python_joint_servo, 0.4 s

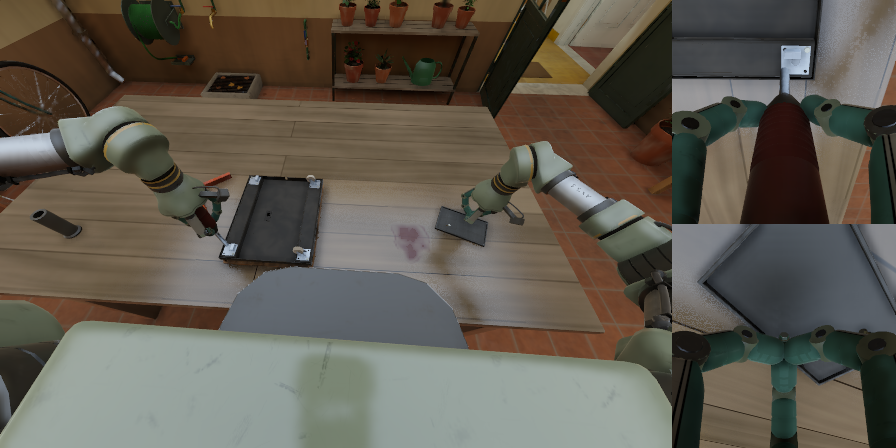R joints 53 54 -59 87 -141 99 89, 520 -384 787, 9 5 -99, 3 100 5, 0, tips 0 -8 132, 7 4 132, -6 4 131. L joints 103 71 -111 130 -121 96 -120, 358 331 911, 0 -2 -100, -86 -51 1, 25, tips 0 22 145, 14 -13 144, -19 -7 144. Torso joints 347. Base. Camera 93 4 1367, 53 4 -85, 7 -100 0
right.servo_j([0.924, 0.948, -1.035, 1.523, -2.457, 1.723, 1.551])
right.gripper.move(0.000)
right.move_thumb(0.000, -0.008, 0.132)
right.move_index(0.007, 0.004, 0.132)
right.move_middle(-0.006, 0.004, 0.131)
left.servo_j([1.797, 1.238, -1.933, 2.264, -2.109, 1.668, -2.100])
left.gripper.move(0.025)
left.move_thumb(0.000, 0.022, 0.145)
left.move_index(0.014, -0.013, 0.144)
left.move_middle(-0.019, -0.007, 0.144)
torso.move(0.347)
base.move(0.000, 0.000, 0.000)

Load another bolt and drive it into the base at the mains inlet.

right.servo_j([0.924, 0.949, -1.034, 1.524, -2.457, 1.723, 1.551])
right.move_thumb(0.000, -0.005, 0.131)
right.move_index(0.003, 0.002, 0.130)
right.move_middle(-0.004, 0.002, 0.130)
left.servo_j([1.808, 1.238, -1.927, 2.263, -2.096, 1.683, -2.112])
left.gripper.move(0.010)
left.move_thumb(0.001, 0.002, 0.135)
left.move_index(-0.009, 0.006, 0.125)
left.move_middle(0.009, 0.005, 0.125)
